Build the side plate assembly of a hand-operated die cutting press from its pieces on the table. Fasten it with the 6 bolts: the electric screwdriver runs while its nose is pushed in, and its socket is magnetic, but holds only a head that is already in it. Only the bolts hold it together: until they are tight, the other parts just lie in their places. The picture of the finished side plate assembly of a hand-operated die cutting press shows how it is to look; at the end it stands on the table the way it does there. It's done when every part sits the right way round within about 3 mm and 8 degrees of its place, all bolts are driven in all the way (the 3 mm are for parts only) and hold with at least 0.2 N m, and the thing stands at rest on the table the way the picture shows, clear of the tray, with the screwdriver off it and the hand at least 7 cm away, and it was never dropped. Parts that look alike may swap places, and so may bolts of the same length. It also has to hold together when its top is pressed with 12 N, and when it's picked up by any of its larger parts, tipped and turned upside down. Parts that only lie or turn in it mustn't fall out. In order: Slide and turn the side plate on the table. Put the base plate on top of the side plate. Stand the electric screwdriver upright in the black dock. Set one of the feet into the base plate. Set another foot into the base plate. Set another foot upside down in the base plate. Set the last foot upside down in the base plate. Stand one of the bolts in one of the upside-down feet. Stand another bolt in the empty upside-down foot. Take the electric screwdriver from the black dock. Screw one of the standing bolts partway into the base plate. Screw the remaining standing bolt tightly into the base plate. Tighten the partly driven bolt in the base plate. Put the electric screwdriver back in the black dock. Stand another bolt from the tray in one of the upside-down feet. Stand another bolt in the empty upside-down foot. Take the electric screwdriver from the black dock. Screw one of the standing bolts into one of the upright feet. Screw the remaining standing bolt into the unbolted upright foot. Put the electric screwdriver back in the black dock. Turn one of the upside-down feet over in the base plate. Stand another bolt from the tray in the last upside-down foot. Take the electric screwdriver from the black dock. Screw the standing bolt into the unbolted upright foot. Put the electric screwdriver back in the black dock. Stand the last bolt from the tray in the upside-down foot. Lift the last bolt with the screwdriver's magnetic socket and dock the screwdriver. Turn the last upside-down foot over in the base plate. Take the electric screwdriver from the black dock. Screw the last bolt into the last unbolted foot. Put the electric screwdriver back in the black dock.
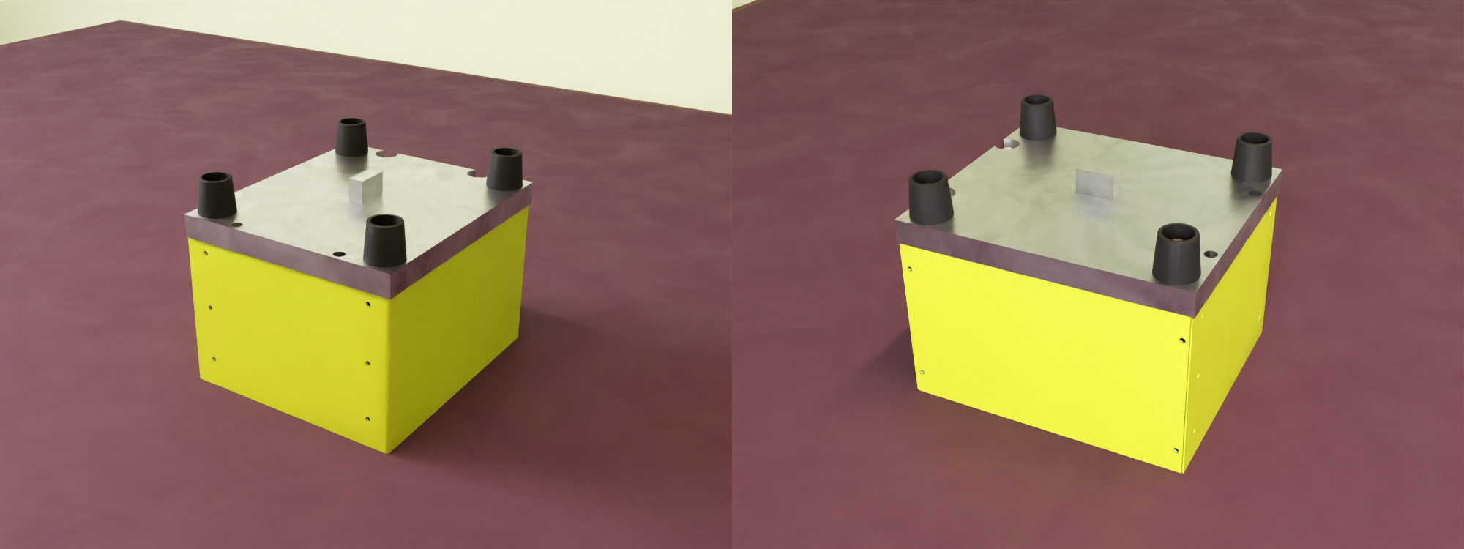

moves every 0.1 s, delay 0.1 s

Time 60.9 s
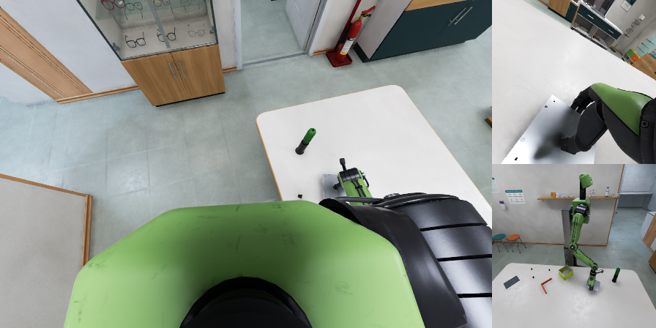C569 R618712301489599503599511493058t514508624i524581625m506582626r490544556e585623238 E496569

R496483540499496501500
R496484545499495502500
R496483547499494502500
R498481546498494502500
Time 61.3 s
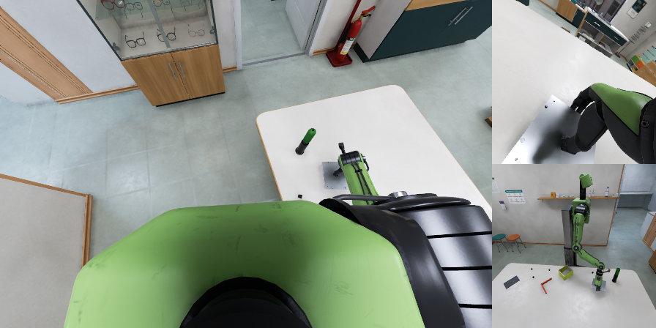C569 R617705317489599501599511500058t514508624i524581625m506582626r490544556e585623248 E496569

R500478545498494502500
R501477544499495502500
R500476542500495502500
R499477537499495502500
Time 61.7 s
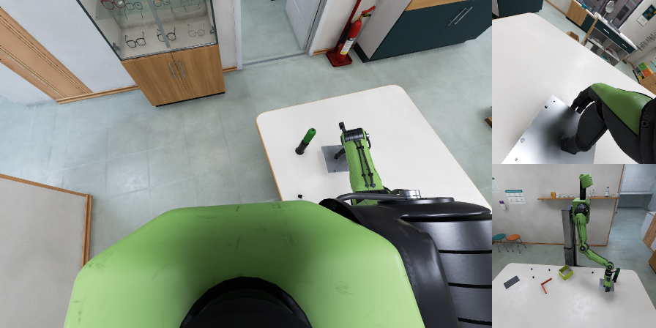C569 R618696336487599497599513507058t514508624i524581625m506582626r490544556e583621264 E496569

R499480527499496502500
R499485517500497501500
R499491508
hold
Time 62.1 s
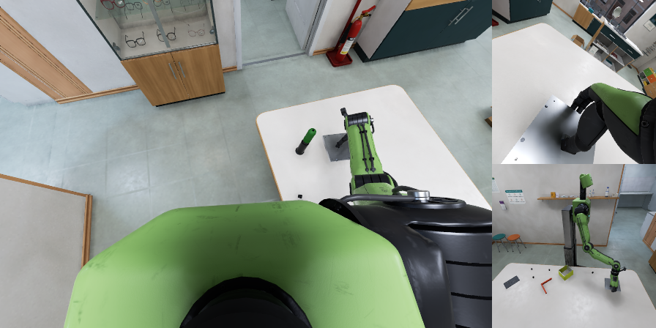C569 R618689346487599496598514513058t514508624i524581625m506582626r490544556e582618274 E496569

R499498501
Rt502528496
hold
R498499502 B497500502
R495499504500499501500 B487500509
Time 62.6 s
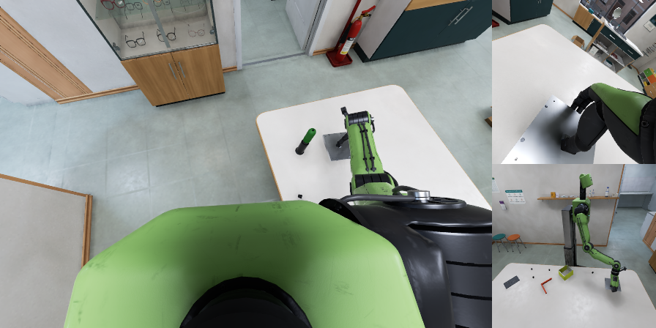C569 R618689346487599496598514513058t514508624i524581625m506582626r490544556e582618275 E496569

R490498507500498502500 B475500518
R485496508501497503500 B463499527
R483494509501496503500 B452498535
R482495510501495503500 B443498540
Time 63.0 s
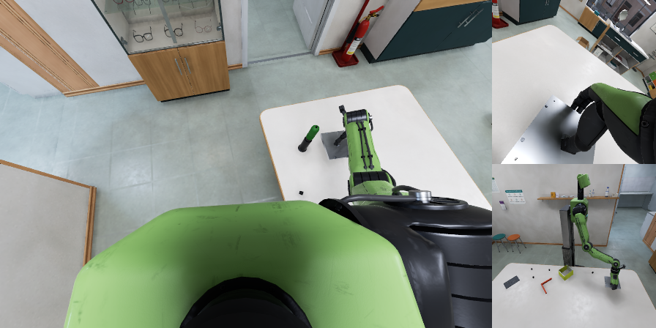C569 R615689349485599495598516515058t515508624i524581625m506582626r490544556e580617275 E496569

R486496509501496503500 B438498542
R486499508501497503500t495525496i500482498m500485496 B436497546
R487499507501497502500t489524496i500481498 B435497548
R490499505 B437497544
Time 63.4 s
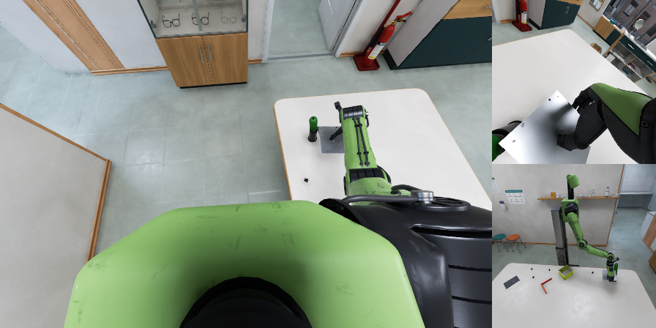C569 R610688353483598495596518519058t520510625i523584625m506582626r490544556e578618279 E496569

R499499501t499527496i499486499 B442498540
R505501498500501501500t502527496 B449498535
R509502496499502500500t503528496 B458499528
R510502495499503500500 B470499520
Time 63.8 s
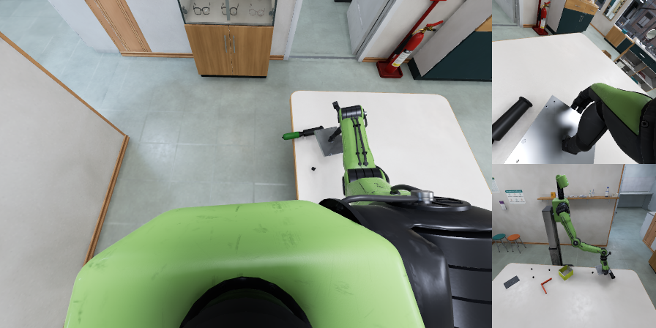C569 R610688354483598496596518521058t512509624i524582625m506582626r490544556e578618279 E496569

R512501493499503499500 B483499512
R513501493499504499500 B492500504
R515502491499504498500t503528496 B490500496
R513502490499504499500 B483500492
